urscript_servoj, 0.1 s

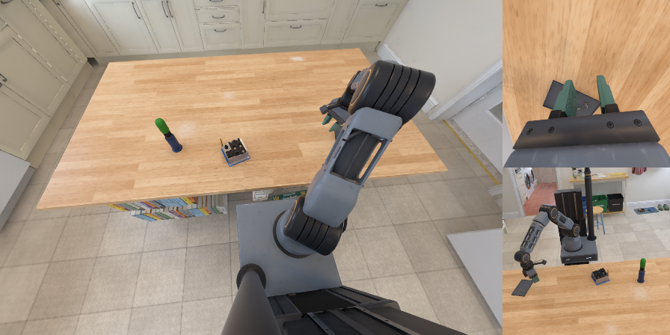R joints 33 36 90 8 63 28, 473 -242 90, -6 19 -98, 91 41 3, 35. Torso joints 405. Base. Camera 4 159 654, 47 -5 -88, -11 -99 0
servoj([0.5773, 0.6215, 1.5745, 0.1346, 1.1052, 0.4908])
rq_move(161)
set_torso([0.405])
set_base([0.000, 0.000, 0.0000])

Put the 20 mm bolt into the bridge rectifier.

servoj([0.6298, 0.7328, 1.4353, 0.0932, 1.1254, 0.4184])
set_base([0.000, 0.000, -0.0005])
